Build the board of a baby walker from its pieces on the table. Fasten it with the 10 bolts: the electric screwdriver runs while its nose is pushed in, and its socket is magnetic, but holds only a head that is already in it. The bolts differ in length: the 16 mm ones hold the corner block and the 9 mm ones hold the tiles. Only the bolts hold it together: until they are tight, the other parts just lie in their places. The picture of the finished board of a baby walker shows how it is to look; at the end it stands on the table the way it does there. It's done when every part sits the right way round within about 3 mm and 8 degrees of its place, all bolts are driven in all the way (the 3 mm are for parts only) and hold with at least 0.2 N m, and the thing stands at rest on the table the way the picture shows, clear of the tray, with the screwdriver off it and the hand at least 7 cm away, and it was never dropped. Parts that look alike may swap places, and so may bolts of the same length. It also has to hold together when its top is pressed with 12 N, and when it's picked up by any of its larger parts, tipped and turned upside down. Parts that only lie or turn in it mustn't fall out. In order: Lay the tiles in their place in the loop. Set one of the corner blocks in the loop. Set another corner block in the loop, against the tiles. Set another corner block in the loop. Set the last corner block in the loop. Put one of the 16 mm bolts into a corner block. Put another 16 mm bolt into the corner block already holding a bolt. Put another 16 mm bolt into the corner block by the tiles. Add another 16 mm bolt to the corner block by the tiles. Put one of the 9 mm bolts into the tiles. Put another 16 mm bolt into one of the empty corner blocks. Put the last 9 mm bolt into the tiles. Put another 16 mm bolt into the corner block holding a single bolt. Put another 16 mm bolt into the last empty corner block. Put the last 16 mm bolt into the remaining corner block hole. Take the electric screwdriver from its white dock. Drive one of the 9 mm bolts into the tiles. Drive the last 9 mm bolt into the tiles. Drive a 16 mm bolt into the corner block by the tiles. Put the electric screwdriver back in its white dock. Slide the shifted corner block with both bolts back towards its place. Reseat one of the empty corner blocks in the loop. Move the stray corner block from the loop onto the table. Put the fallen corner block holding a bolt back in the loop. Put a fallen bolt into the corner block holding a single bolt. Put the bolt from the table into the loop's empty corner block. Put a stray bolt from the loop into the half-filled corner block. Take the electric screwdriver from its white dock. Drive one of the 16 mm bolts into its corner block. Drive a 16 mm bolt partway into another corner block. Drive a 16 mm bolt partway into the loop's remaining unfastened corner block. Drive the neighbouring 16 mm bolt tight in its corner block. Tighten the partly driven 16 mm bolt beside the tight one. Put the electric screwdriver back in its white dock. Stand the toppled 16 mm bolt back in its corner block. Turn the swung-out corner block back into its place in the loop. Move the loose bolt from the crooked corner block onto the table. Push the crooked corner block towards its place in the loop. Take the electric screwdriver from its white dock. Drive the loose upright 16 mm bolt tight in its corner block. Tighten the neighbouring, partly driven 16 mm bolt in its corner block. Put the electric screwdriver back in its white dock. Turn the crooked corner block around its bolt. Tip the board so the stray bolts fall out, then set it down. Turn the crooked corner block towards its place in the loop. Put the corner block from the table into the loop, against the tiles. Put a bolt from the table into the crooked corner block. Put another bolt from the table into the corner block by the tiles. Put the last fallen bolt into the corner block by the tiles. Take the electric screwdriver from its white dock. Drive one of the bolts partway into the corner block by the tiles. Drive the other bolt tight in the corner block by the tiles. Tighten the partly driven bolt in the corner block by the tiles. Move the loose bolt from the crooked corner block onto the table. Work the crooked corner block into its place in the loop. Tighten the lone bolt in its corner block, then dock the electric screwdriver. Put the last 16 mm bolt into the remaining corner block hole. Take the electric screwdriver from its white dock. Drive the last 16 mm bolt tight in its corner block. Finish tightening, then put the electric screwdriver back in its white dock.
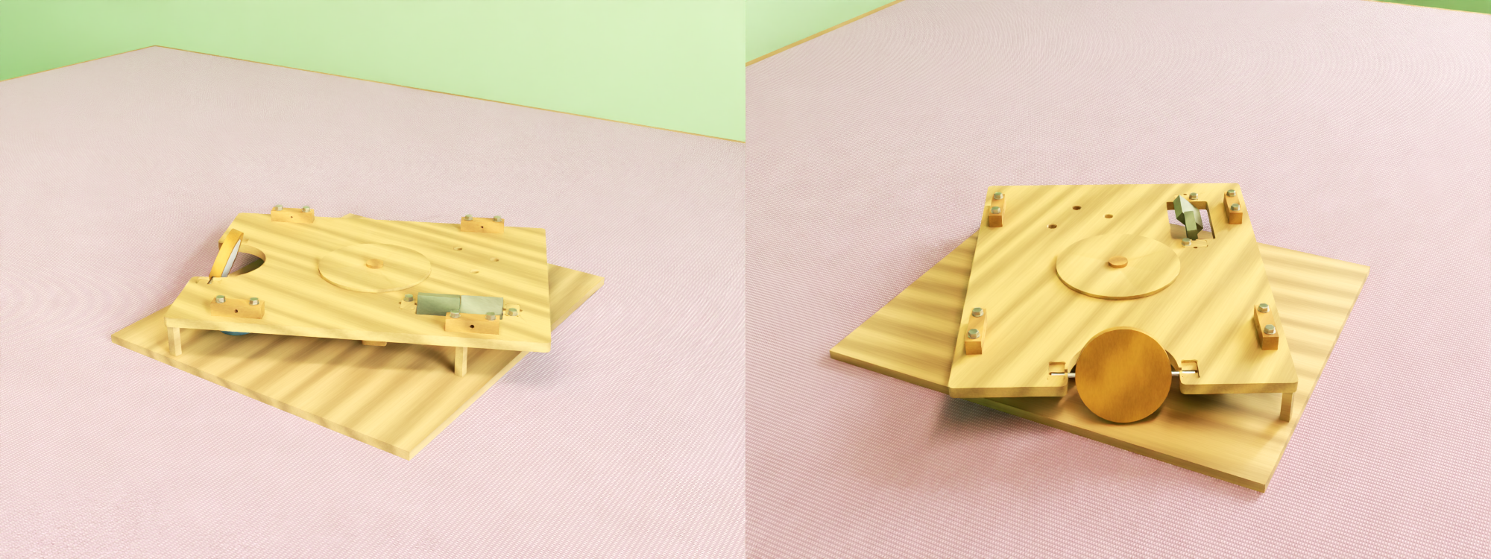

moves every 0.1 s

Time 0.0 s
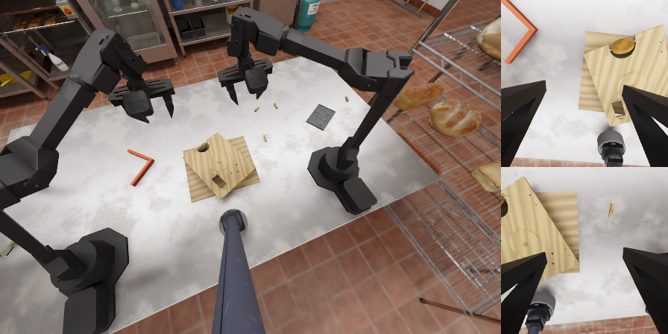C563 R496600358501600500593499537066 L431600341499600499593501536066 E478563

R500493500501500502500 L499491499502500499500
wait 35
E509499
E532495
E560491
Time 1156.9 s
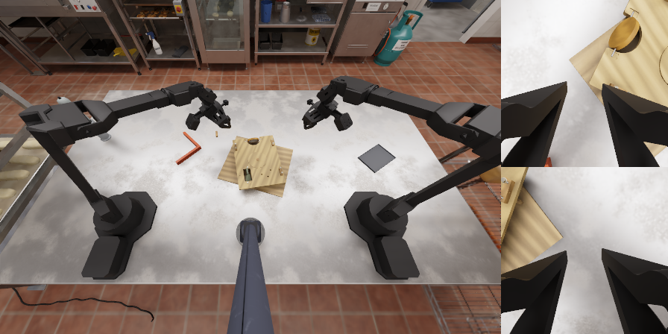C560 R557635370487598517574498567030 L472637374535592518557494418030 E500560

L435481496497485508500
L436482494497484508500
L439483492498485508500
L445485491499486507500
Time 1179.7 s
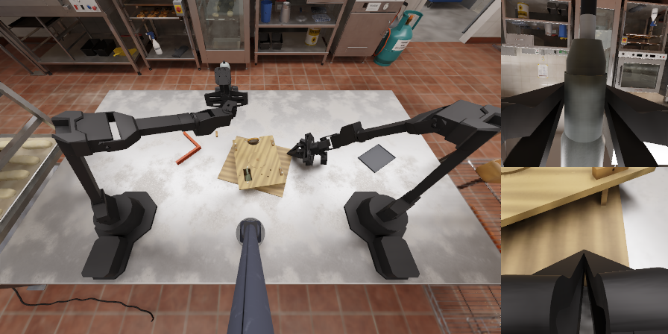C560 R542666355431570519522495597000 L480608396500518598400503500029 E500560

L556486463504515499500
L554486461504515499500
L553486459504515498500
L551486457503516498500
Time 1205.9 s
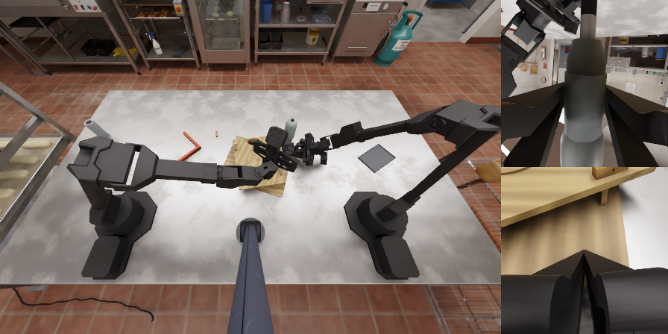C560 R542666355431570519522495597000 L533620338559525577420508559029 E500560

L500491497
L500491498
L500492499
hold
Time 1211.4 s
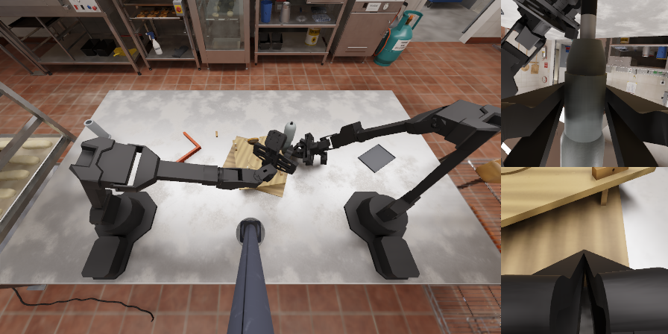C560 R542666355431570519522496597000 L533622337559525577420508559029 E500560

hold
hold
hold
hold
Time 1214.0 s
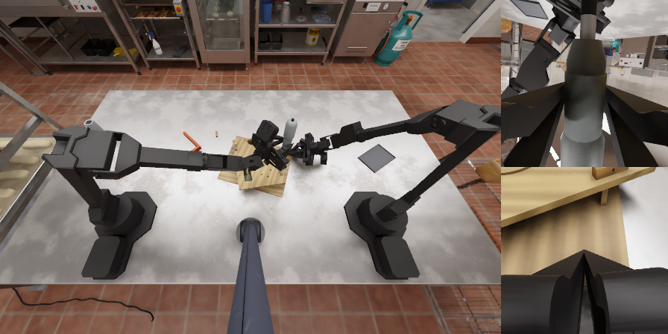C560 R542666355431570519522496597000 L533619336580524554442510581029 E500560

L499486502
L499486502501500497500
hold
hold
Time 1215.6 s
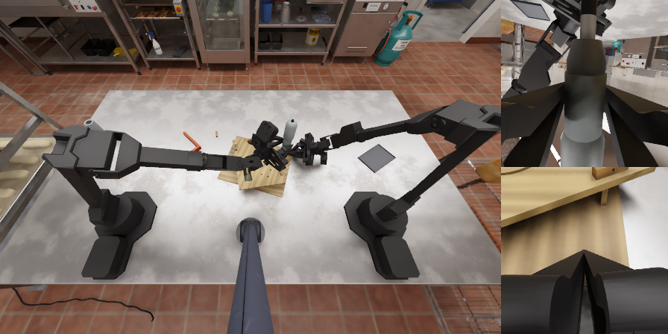C560 R542666355431570519522496597000 L533620336581524554443510581029 E500560

hold
hold
hold
hold
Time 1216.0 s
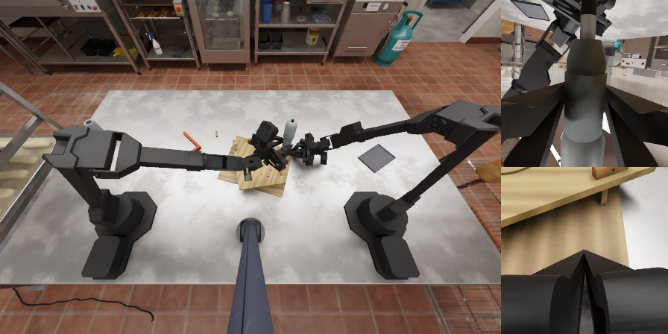C560 R542666355431570519522496597000 L533620336581524554443510581029 E500560

hold
hold
hold
hold
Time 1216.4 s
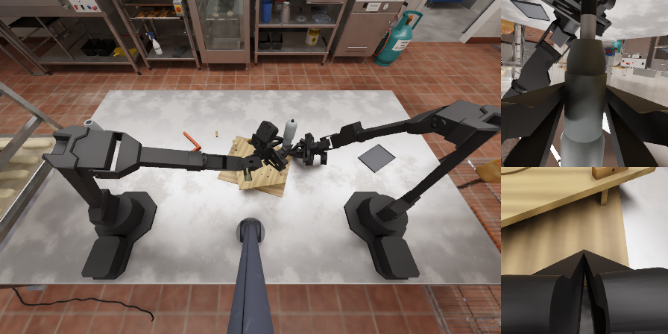C560 R542666355431570519522496597000 L533620336581524554443510581029 E500560

hold
hold
hold
hold
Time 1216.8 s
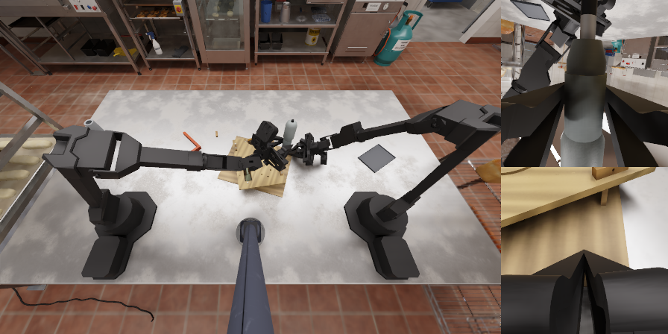C560 R542666355431570519522496597000 L533620336581524554443510581029 E500560

hold
hold
hold
hold
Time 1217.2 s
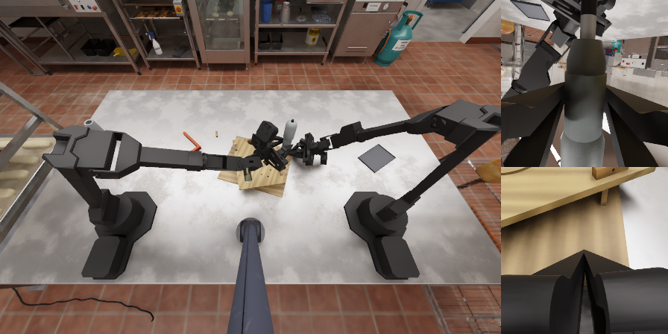C560 R542666355431570519522496597000 L533620336581524554443510581029 E500560

hold
hold
hold
hold
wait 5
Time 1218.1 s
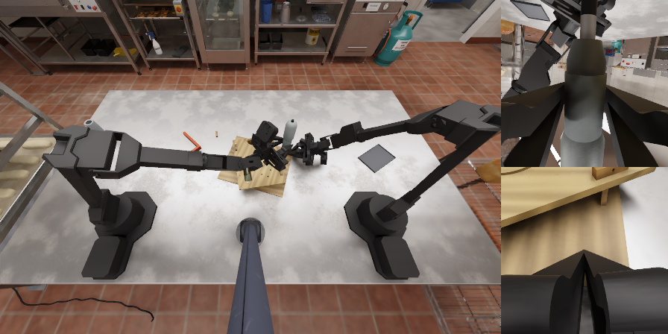C560 R542666355431570519522496597000 L533620336581524554443510581029 E500560

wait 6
L500486502
L500487501
L500488501
L500489501
L500490501
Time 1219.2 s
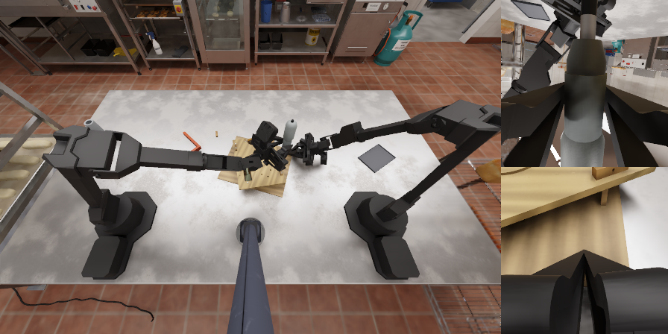C560 R542666355431570519522496597000 L533620336581524554443510581029 E500560

L500491501
hold
hold
hold
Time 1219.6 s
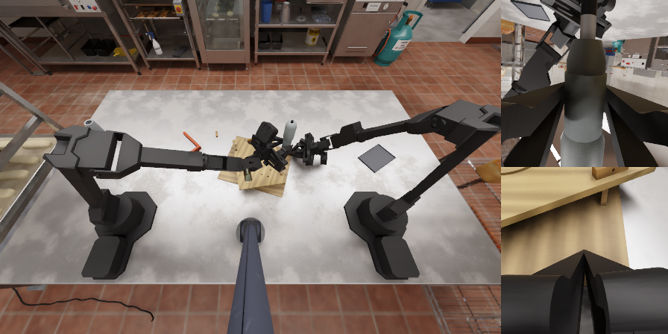C560 R542666355431570519522496597000 L533621336581524554443510581029 E500560

hold
hold
hold
hold
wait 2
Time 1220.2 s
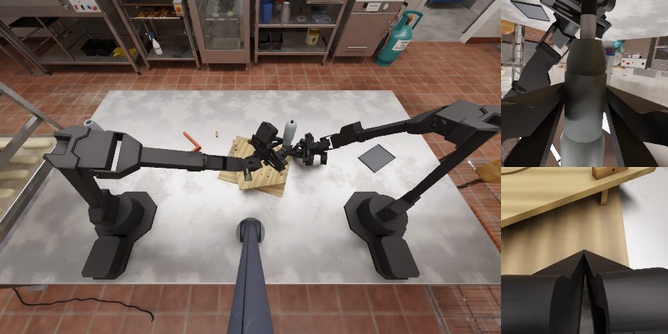C560 R542666355431570519522496597000 L533621336581524554443510581029 E500560

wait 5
L501489501
hold
hold
L500489500
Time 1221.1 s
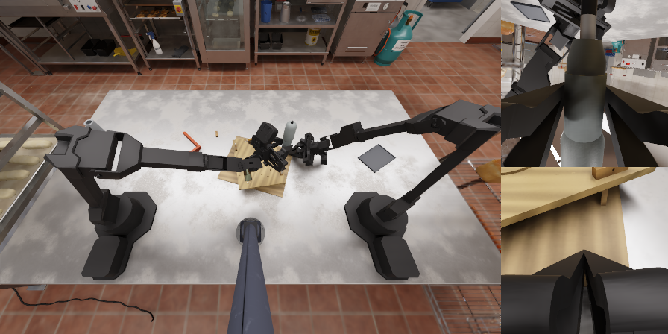C560 R542666355431570519522496597000 L533621336581524554443510581029 E500560

L500490500
hold
L501491500
L501491500
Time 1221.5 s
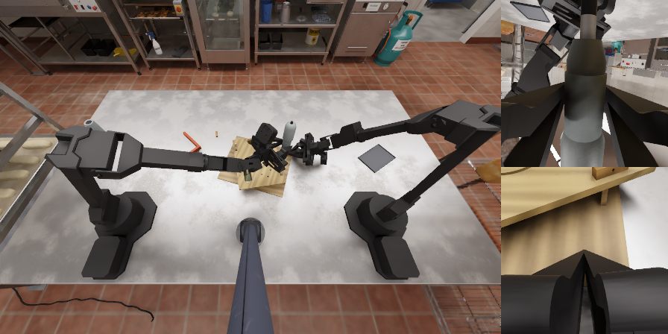C560 R542666355431570519522496597000 L533622336581524554443510581029 E500560

L501491500
hold
L501490500
hold
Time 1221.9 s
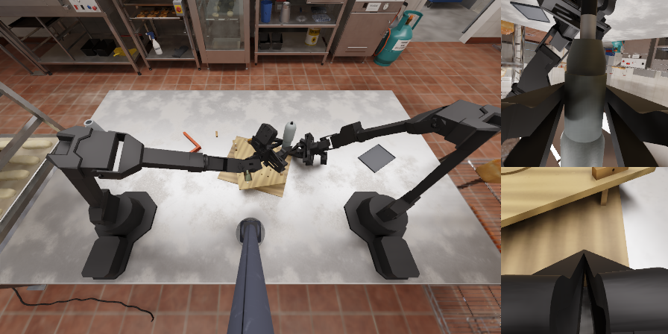C560 R542666355431570519522496597000 L533622336581524554443510581029 E500560

hold
hold
hold
hold
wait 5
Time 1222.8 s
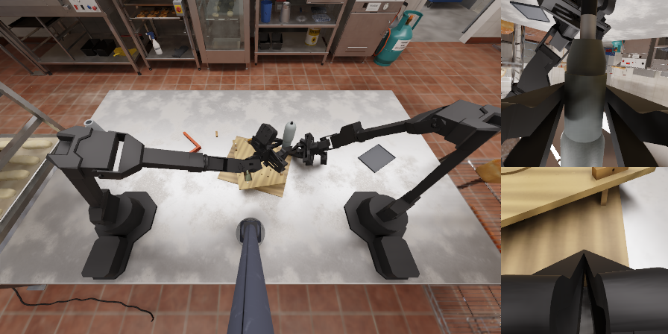C560 R542666355431570519522496597000 L533622336581524554443510581029 E500560

hold
hold
hold
hold
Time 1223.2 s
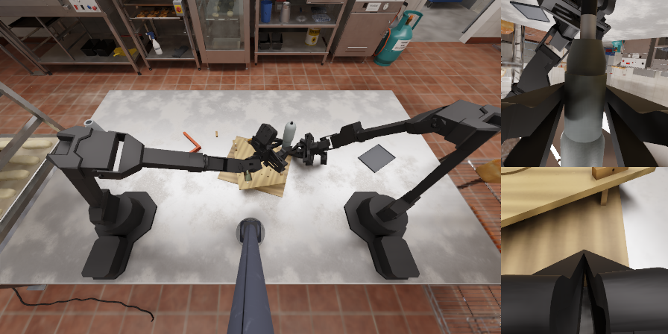C560 R542666355431570519522496597000 L533622336581524554443510581029 E500560

hold
hold
hold
hold
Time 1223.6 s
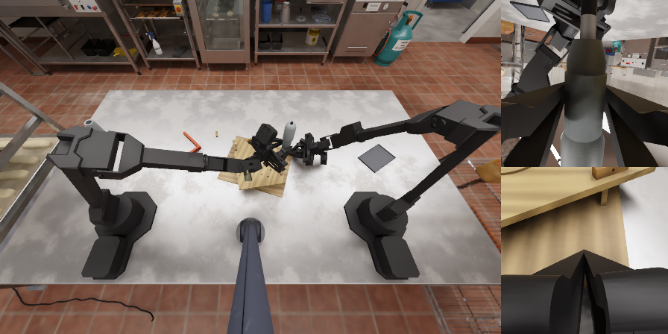C560 R542666355431570519522496597000 L533622336581524554443510581029 E500560

hold
hold
hold
hold
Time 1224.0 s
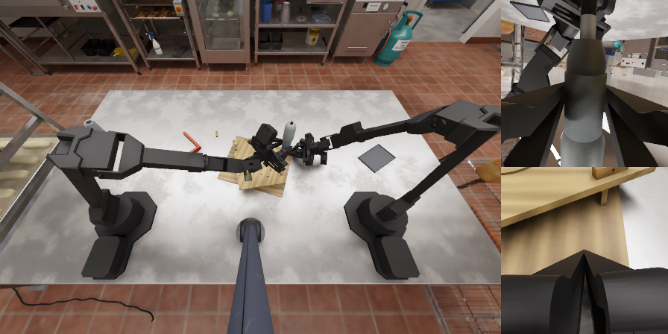C560 R542666355431570519522496597000 L533622336581524554443510581029 E500560

hold
hold
hold
hold
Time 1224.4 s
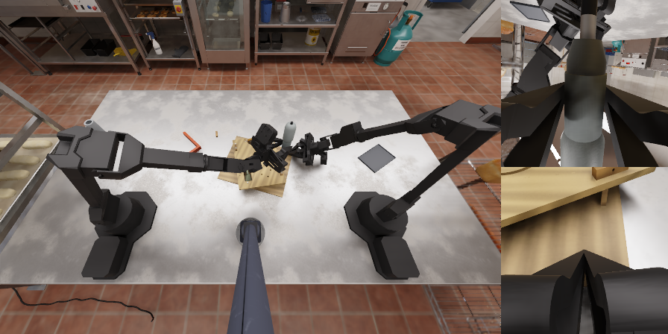C560 R542666355431570519522496597000 L533622336581524554443510581029 E500560

hold
hold
hold
hold
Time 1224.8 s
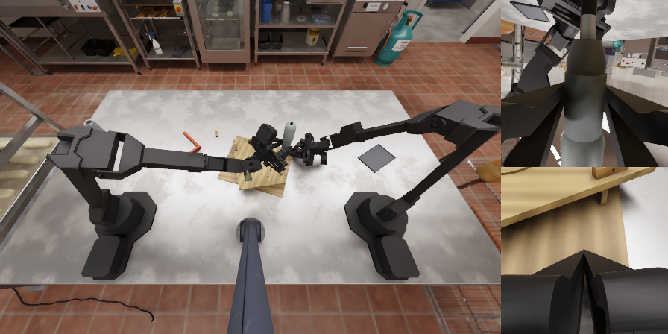C560 R542666355431570519522496597000 L533622336581523554443510581029 E500560

hold
hold
hold
hold
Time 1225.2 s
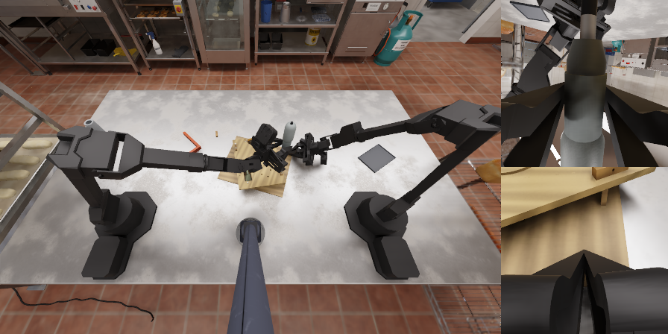C560 R542666355431570519522496597000 L533622336581523554443510581029 E500560

hold
hold
hold
hold
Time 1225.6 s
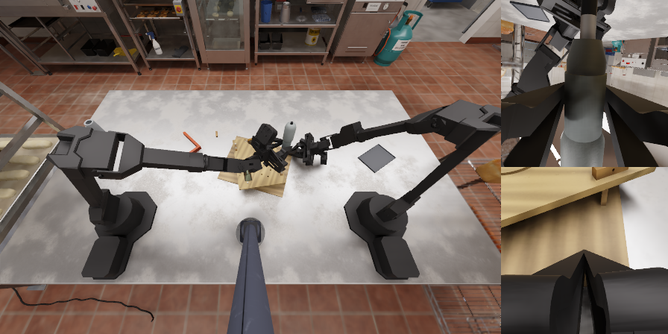C560 R542666355431570519522496597000 L533622336581523554443510581029 E500560

hold
hold
hold
hold
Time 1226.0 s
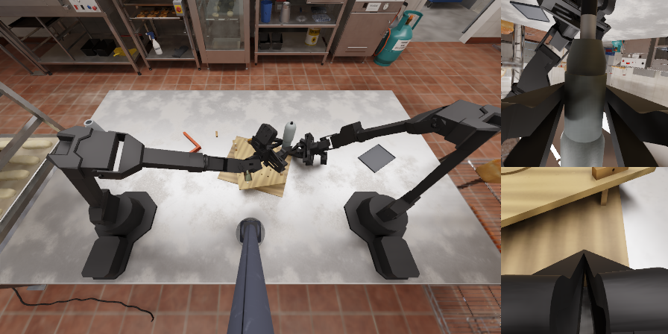C560 R542666355431570519522496597000 L533622336581523554443510581029 E500560

L500489500
L501476500502500496500
L500459500502500493500
L499455499503500493500
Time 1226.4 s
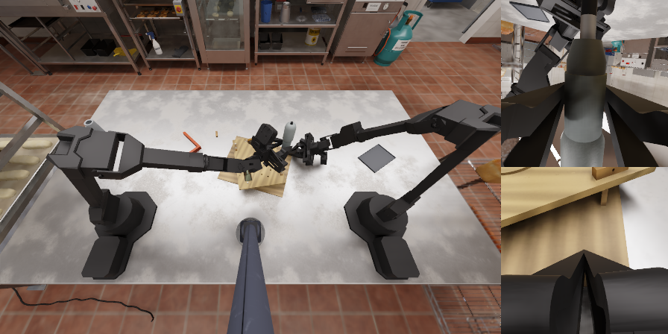C560 R542666355431570519522496597000 L533623336581524554443510581029 E500560

L497455498503500492500
L496455498
L496459498503500492500
L497471498503500494500
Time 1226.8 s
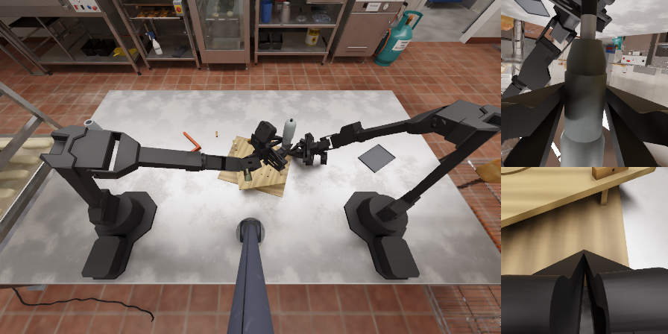C560 R542666355431570519522496597000 L533619336581522554443510581029 E500560

L499483499502500497500
L500487499
L500488499
hold
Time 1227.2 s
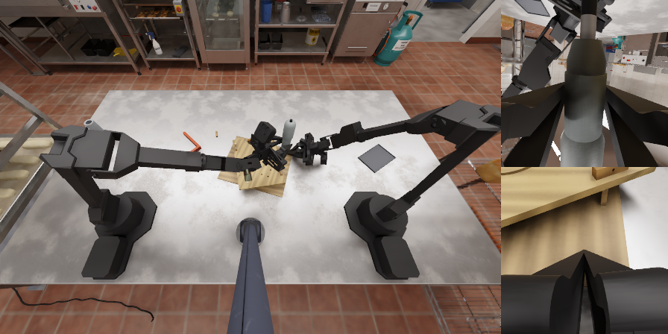C560 R542666355431570519522496597000 L532619336581521554443510581029 E500560

hold
hold
hold
hold
hold
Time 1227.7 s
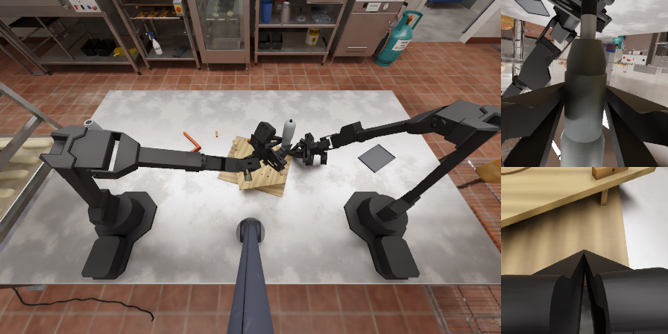C560 R542666355431570519522496597000 L532619336581521554443510581029 E500560

hold
hold
hold
hold
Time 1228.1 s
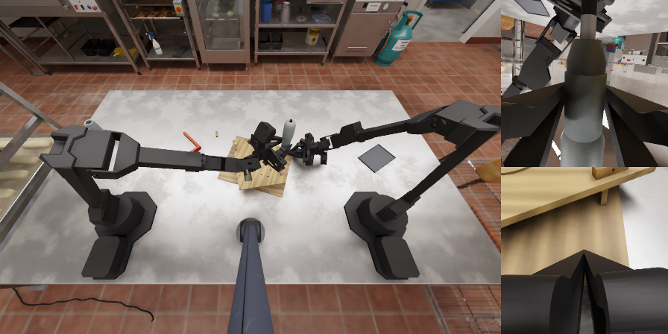C560 R542666355431570519522496597000 L532620336581521554443510581029 E500560

hold
hold
hold
hold
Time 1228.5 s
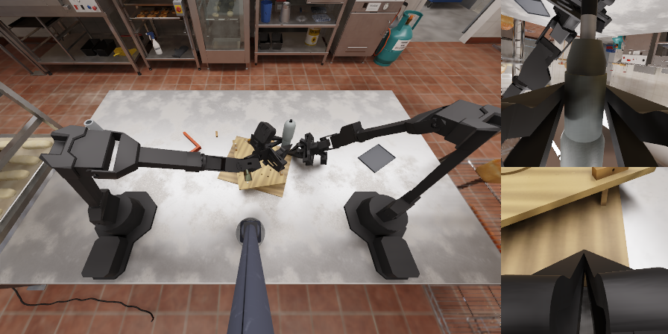C560 R542666355431570519522496597000 L532620336581521554443510581029 E500560

hold
hold
hold
hold
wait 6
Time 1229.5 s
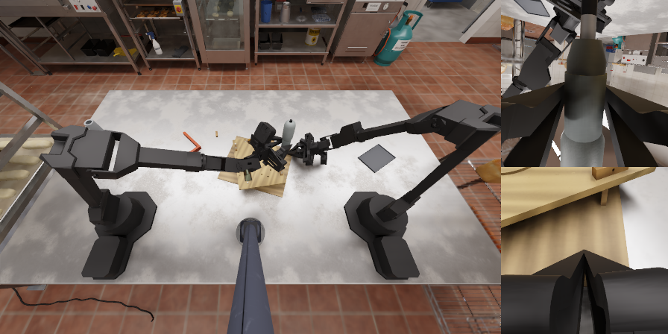C560 R542666355431570519522496597000 L532620336581521554443510581029 E500560

hold
hold
hold
hold
hold
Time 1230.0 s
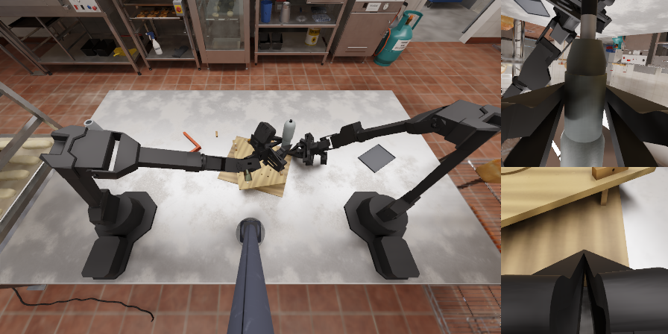C560 R542666355431570519522496597000 L532620336581521554443510581029 E500560

hold
hold
hold
hold
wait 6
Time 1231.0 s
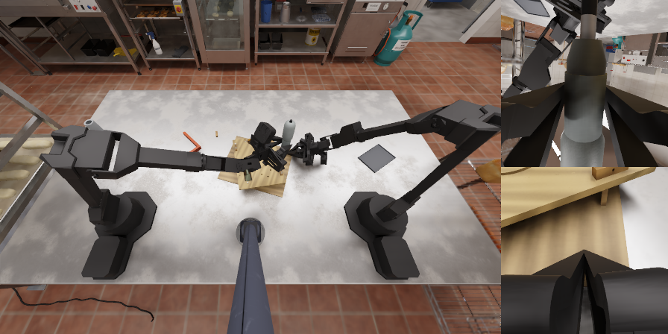C560 R542666355431570519522496597000 L532620336581521554443510581029 E500560

hold
L501486500
hold
L501488500
L501489500
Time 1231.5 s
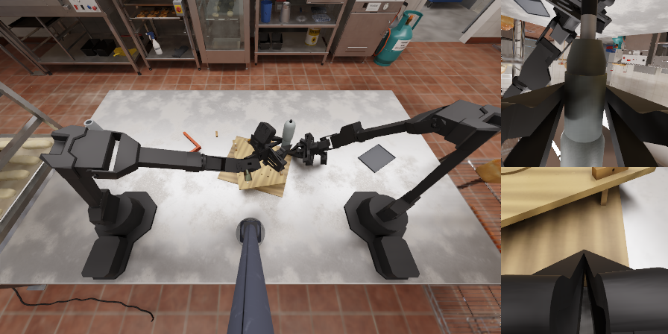C560 R542666355431570519522496597000 L532620336581521554443510582029 E500560

L500490500
L500491500
L500492500
L501492500
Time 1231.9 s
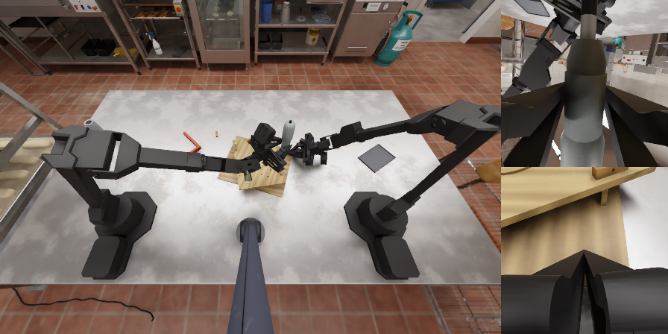C560 R542666355431570519522496597000 L532621336581521554443511581029 E500560

hold
L501490500
hold
hold
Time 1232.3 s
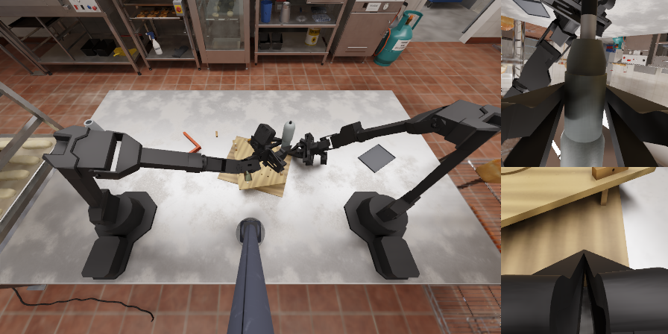C560 R542666355431570519522496597000 L532621336581521554443510582029 E500560

hold
hold
hold
hold
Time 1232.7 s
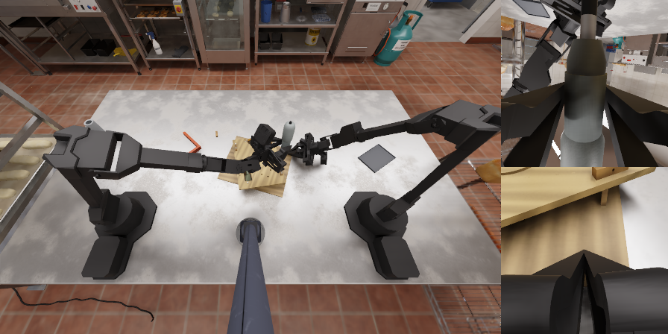C560 R542666355431570519522496597000 L532621336581521554443510582029 E500560

hold
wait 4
L501489500
hold
L501490500
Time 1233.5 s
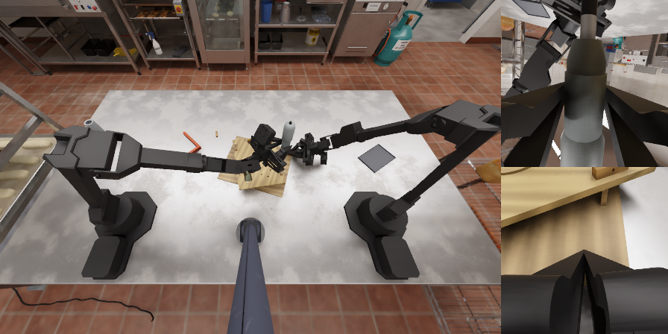C560 R542666355431570519522496597000 L532621336581521554443510582029 E500560

L500490500
L500491500
hold
L501491501
